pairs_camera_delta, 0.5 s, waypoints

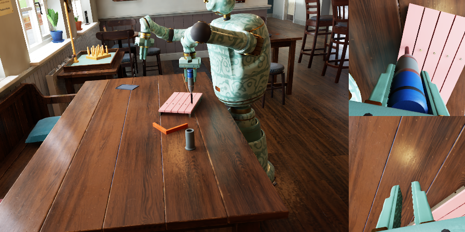R -196 -367 1951, -14 94 33, 77 -11 63, 16. L 91 -203 1728, 7 91 40, -95 -6 29, 35. Base. Camera 683, -6 -92 -39

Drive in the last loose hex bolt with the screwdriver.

R: position x=+0 y=+0 z=+0 | L: position x=+1 y=+7 z=+3 rotation rx=-0.1 ry=-0.1 rz=+0.0 grip=-10
